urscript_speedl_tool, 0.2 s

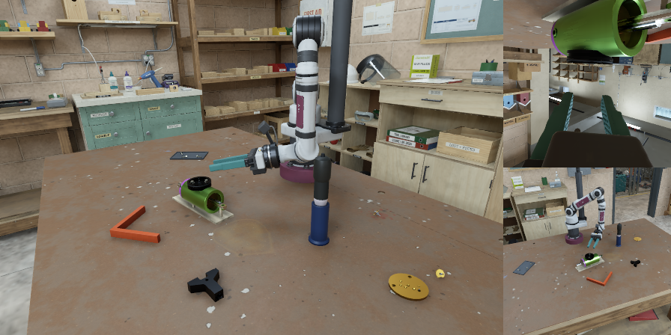R -107 279 779, -98 18 12, -13 -4 -99, 34. Camera 408, -1 35 94, 100 3 0

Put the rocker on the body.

speedl(in_tool([-0.040, 0.043, 0.015, 0.31, 0.09, 0.87]), a=5)
rq_move(148)
